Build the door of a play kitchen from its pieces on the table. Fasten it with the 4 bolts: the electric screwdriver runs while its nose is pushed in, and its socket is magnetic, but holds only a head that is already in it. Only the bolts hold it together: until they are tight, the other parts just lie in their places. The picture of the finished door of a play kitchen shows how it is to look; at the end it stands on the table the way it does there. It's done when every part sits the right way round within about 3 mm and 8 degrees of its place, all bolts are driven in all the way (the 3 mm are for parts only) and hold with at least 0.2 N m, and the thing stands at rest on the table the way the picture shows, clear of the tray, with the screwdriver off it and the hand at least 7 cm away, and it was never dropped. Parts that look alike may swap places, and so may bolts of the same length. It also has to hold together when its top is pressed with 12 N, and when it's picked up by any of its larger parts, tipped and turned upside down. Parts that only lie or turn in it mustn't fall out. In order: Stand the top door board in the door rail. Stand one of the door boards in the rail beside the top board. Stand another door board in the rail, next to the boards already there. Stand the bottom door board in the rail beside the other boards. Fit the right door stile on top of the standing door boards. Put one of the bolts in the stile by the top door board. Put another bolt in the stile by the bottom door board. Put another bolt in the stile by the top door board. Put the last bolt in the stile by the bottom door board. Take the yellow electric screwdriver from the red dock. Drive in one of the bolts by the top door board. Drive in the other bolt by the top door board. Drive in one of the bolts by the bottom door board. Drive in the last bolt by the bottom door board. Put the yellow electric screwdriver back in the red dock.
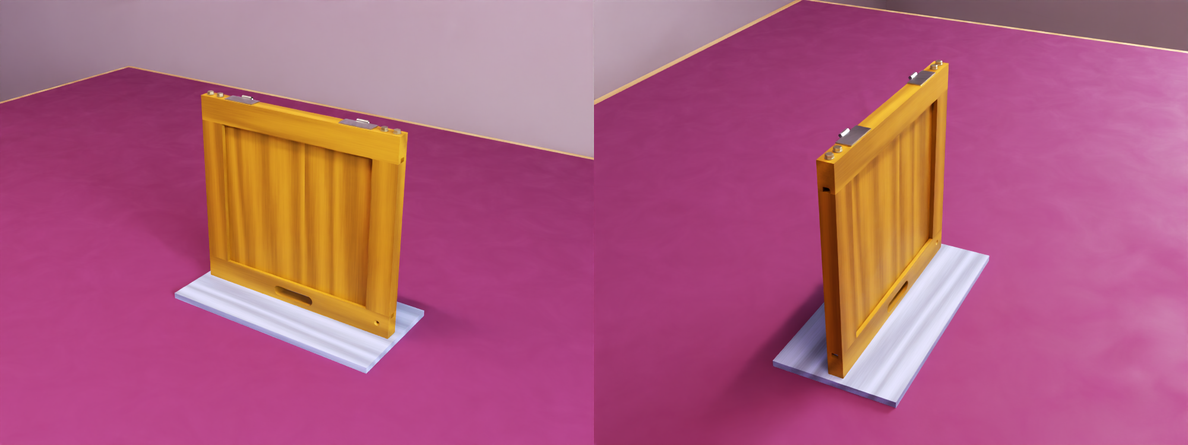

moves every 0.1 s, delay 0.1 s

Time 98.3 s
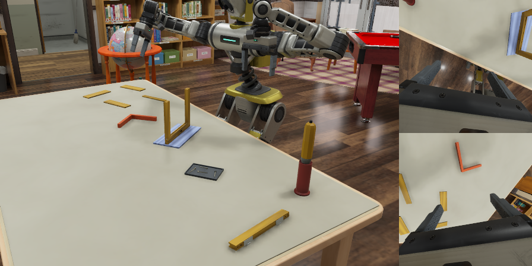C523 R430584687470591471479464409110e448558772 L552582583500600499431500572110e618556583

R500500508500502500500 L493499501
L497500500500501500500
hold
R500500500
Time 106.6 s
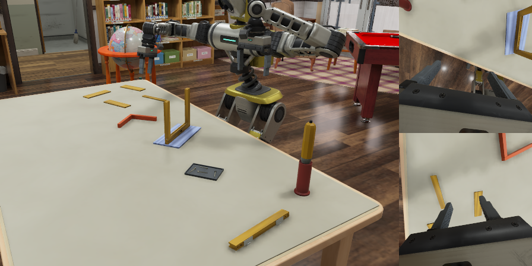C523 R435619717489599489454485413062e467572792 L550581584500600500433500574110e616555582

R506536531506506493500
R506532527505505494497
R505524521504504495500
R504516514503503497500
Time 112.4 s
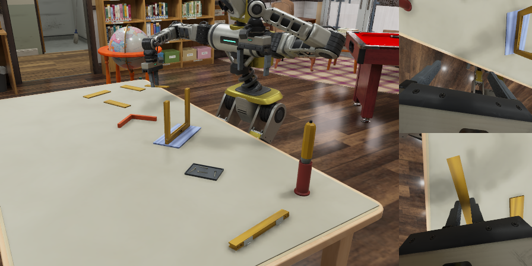C523 R445634725512599494442502419021e469572793 L550581584500600499433500574110e616556582

R530488455493503487500
R529486456493502487500
R530486455493502487500e474489475
R531486454493503487500
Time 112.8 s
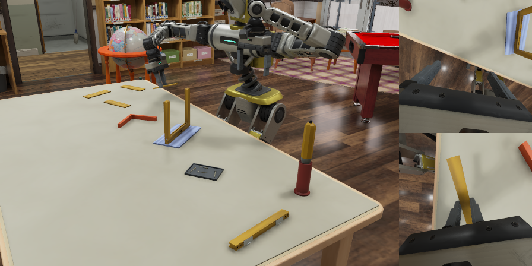C523 R460628703532593483439507421021e454568781 L550581584500600499433501574110e616555582

R529486454494503487500e475488469
R528485455494503486500 L497500504501499500489
R528483455494503486500e480490467 L487498514505497502500
R529481456494503487500 L477497525509496504474
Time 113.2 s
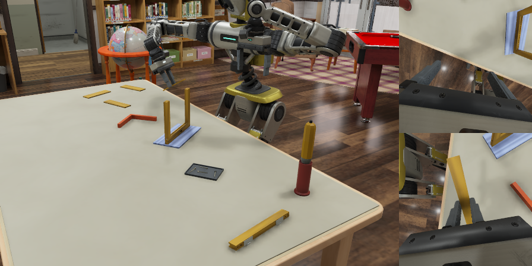C523 R473622684549583475438513423021e444564767 L549581585500600501432499573099e615553582

R528480456494502487500 L470495531512494505500
R529480457494502487500e486496465 L467494535514493505484
R530480457494503487500 L466493538514493506500
R531479457494503487500 L466493539515493506484e479493496
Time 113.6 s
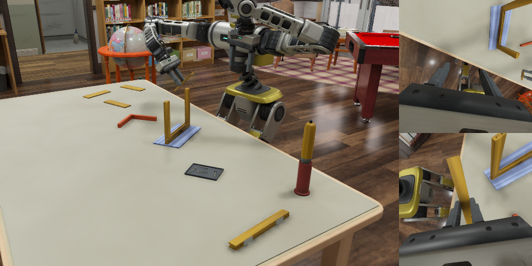C523 R486613665563570467439519423021e438562751 L535579599492598518426482565068e605552579

R530479457494502486500 L464492538515494505500
R528480458494502487500 L462493536515494504487
R526480461494502488500 L463493534514494504500
R523481466495502489500e498505470 L468493530513494504495e479496499
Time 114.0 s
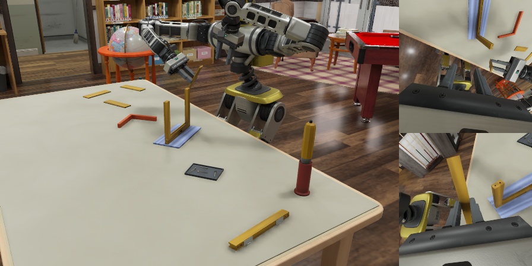C523 R499604647574554461441525423021e435564735 L520576615483591538422464552039e594549577

R517486475497502492500 L477495523510496503500
R510491483498501495500 L486497515506497502500
R504495492
L499500502
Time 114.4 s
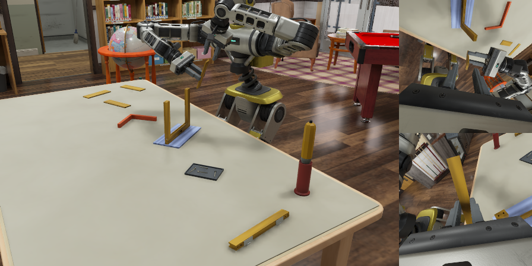C523 R505599638579545458443529423021e435564727 L511574623478585547421456543034e590548577

R500500500499501500500
hold
R499501500500500500500
hold
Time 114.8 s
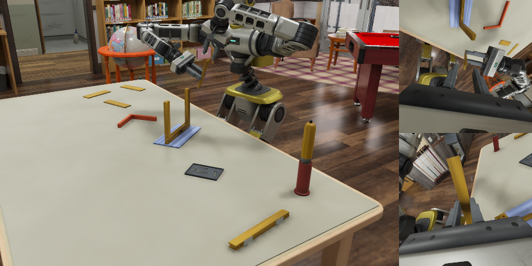C523 R506599638579544457442528423021e435565727 L511574624477585547421456543034e590548577

hold
hold
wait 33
L499500500501500500493
L499505503
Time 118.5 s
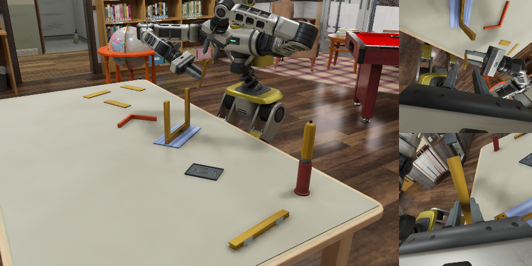C523 R505599638579544457443528423021e435565727 L511574624477585548421455542027e590548577

L498512508500500500491
L497517512
L496518513
L497515510
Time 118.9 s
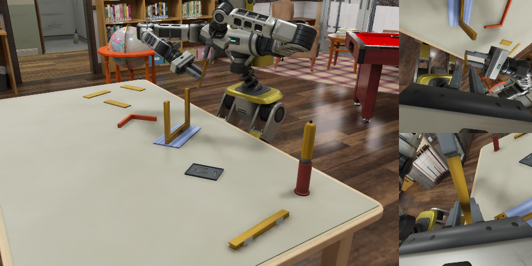C523 R505599638579544457443528423021e435565727 L510581628477585548421455542018e588550577

L498511507
L499507504
L499503502
L500501501
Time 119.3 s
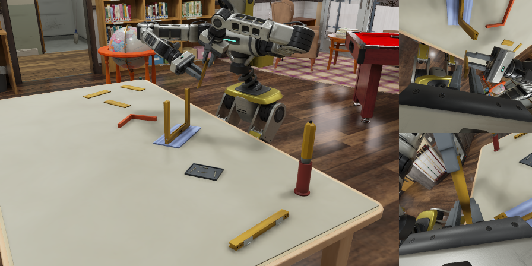C523 R505599638579544457443528423021e435565727 L509584630477585548421455542018e587551576

hold
hold
L500500499500500500482
hold
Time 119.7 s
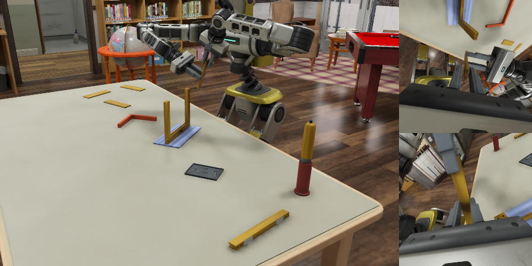C523 R505599638579544457443528423021e435565727 L509584630477585548421455542018e587551576

L500500500
hold
R500500500500500500524
hold
hold
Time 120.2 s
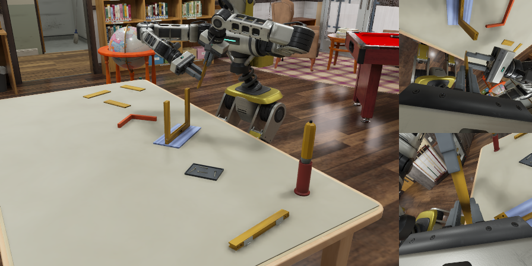C523 R505599638579544457443528423045e435565727 L509584630477585548421455542004e587551576

hold
R498498502
R488492508
R476488516500500501500
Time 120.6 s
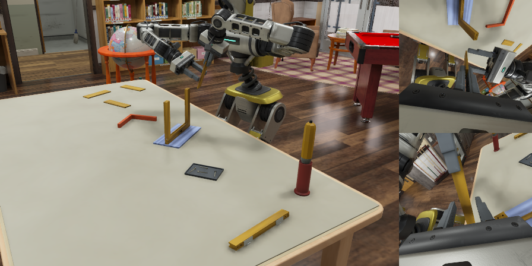C523 R503597639579544457443528423045e435565730 L509584630477585548421455542004e587551576

R469489525501500502504
R467495531502499504503 L500502497
R470504537502499507500 L499511487498498500500
R473511540503499509500e509496540 L497521474495496500500
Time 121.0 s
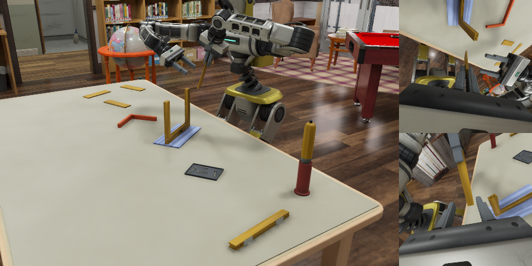C523 R490595652576550458441526424048e436564746 L509586628477585547421456542004e588552576

R475515543503498509500 L495527464493495500500
R475516543503498510504 L494529458492495500500
R474515544504498510500 L494530455491494500500
R473513544504498510507 L492528454491494501500e505506500
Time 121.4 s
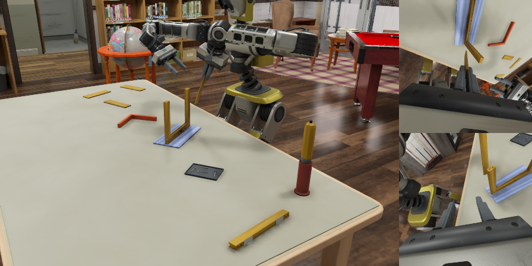C523 R478601670569562462439521424052e442564763 L507598611474590535418460540004e591556575

R472514544504498510500 L488525453491494501500
R471516543504498510500 L485521454491493501500
R472516543504498510500 L483517458491493501500
R473515544504498510504 L483514464492495501500
